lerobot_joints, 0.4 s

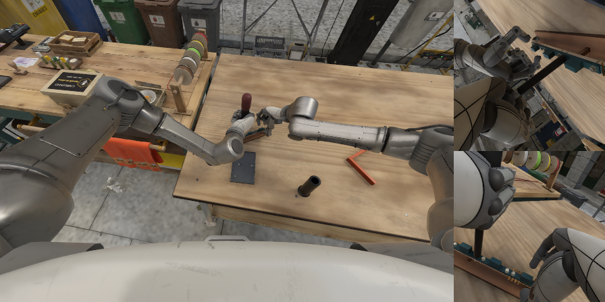R joints 46 52 -74 100 41 -34 55, 641 -156 37, -10 24 -97, 92 40 1, 21, tips 15 25 122, 17 77 123, 7 47 80, -11 43 71. L joints 71 21 -116 91 -24 -79 39, 663 -36 133, 93 36 -9, -35 93 12, 0, tips 24 -69 112, 22 -45 68, 6 -43 68, -11 -41 63. Torso joints 759. Base. Head 0 58. Camera 125 -1 683, 53 0 -85, 0 -100 0
{"right_j1.pos": 45.9, "right_j2.pos": 52.0, "right_j3.pos": -74.2, "right_j4.pos": 100.2, "right_j5.pos": 40.6, "right_j6.pos": -33.5, "right_j7.pos": 55.4, "right_grip.pos": 20, "right_thumb_x.pos": 15.5, "right_thumb_y.pos": 25.0, "right_thumb_z.pos": 122.3, "right_index_x.pos": 17.2, "right_index_y.pos": 76.6, "right_index_z.pos": 123.4, "right_middle_x.pos": 6.7, "right_middle_y.pos": 46.9, "right_middle_z.pos": 79.7, "right_ring_x.pos": -10.7, "right_ring_y.pos": 43.3, "right_ring_z.pos": 71.5, "left_j1.pos": 70.7, "left_j2.pos": 20.7, "left_j3.pos": -116.1, "left_j4.pos": 91.4, "left_j5.pos": -23.7, "left_j6.pos": -79.3, "left_j7.pos": 39.3, "left_grip.pos": 0, "left_thumb_x.pos": 23.5, "left_thumb_y.pos": -68.6, "left_thumb_z.pos": 112.4, "left_index_x.pos": 22.3, "left_index_y.pos": -45.2, "left_index_z.pos": 68.2, "left_middle_x.pos": 5.9, "left_middle_y.pos": -43.2, "left_middle_z.pos": 68.5, "left_ring_x.pos": -10.8, "left_ring_y.pos": -40.6, "left_ring_z.pos": 63.2, "t1.pos": 759.0, "forward.pos": 0.0, "left.pos": 0.0, "turn_left.pos": 0.0, "pan.pos": 0.0, "tilt.pos": 58.1}

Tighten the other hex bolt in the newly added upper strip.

{"right_j1.pos": 45.9, "right_j2.pos": 52.0, "right_j3.pos": -74.2, "right_j4.pos": 100.2, "right_j5.pos": 40.6, "right_j6.pos": -33.5, "right_j7.pos": 55.4, "right_grip.pos": 20, "right_thumb_x.pos": 15.4, "right_thumb_y.pos": 25.4, "right_thumb_z.pos": 122.4, "right_index_x.pos": 17.1, "right_index_y.pos": 76.2, "right_index_z.pos": 123.3, "right_middle_x.pos": 6.7, "right_middle_y.pos": 46.9, "right_middle_z.pos": 79.8, "right_ring_x.pos": -10.7, "right_ring_y.pos": 43.0, "right_ring_z.pos": 70.9, "left_j1.pos": 70.6, "left_j2.pos": 20.6, "left_j3.pos": -116.2, "left_j4.pos": 91.1, "left_j5.pos": -23.9, "left_j6.pos": -79.5, "left_j7.pos": 39.4, "left_grip.pos": 0, "left_thumb_x.pos": 24.4, "left_thumb_y.pos": -70.9, "left_thumb_z.pos": 110.8, "left_index_x.pos": 22.3, "left_index_y.pos": -45.2, "left_index_z.pos": 67.1, "left_middle_x.pos": 5.8, "left_middle_y.pos": -49.4, "left_middle_z.pos": 65.9, "left_ring_x.pos": -11.3, "left_ring_y.pos": -41.6, "left_ring_z.pos": 60.2, "t1.pos": 758.8, "forward.pos": 0.0, "left.pos": 0.1, "turn_left.pos": 0.0, "pan.pos": 0.0, "tilt.pos": 58.0}
